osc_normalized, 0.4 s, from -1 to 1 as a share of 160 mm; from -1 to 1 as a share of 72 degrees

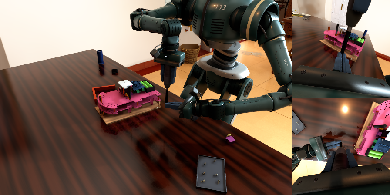R 437 79 217, 1 0 -100, 34 -94 0, 31. L 435 91 98, 33 -92 -22, -94 -34 0, 2. Base. Camera 1031 685 634, -53 -67 -51, -78 62 0

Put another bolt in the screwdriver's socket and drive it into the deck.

[0.000, 0.000, 0.000, 0.000, 0.000, 0.000, 1.00, 0.000, 0.000, 0.000, 0.000, 0.000, 0.000, 1.00, 0.000, 0.000, 0.000]
